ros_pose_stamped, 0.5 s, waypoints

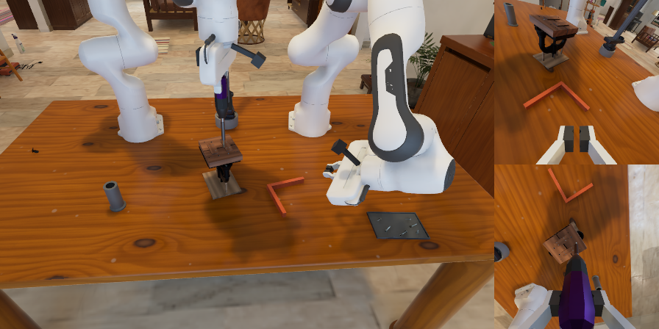R 430 -10 372, 2 -1 -100, 97 -26 2, 32. L 518 282 150, -62 -64 -45, -78 55 30, 6. Camera 1118 3 669, -78 6 -63, 7 100 1
right_pose: {position: {x: 0.4301, y: -0.0103, z: 0.3720}, orientation: {x: 0.794, y: 0.608, z: 0.006, w: 0.008}}
right_gripper: {position: 0.0323}
left_pose: {position: {x: 0.5183, y: 0.2823, z: 0.1495}, orientation: {x: 0.459, y: -0.718, z: 0.118, w: 0.510}}
left_gripper: {position: 0.0063}

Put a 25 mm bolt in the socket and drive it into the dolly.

right_pose: {position: {x: 0.4269, y: -0.0263, z: 0.3460}, orientation: {x: 0.792, y: 0.610, z: 0.006, w: 0.012}}
right_gripper: {position: 0.0236}
left_pose: {position: {x: 0.5440, y: 0.3605, z: 0.1295}, orientation: {x: 0.578, y: -0.719, z: 0.044, w: 0.383}}
left_gripper: {position: 0.0081}
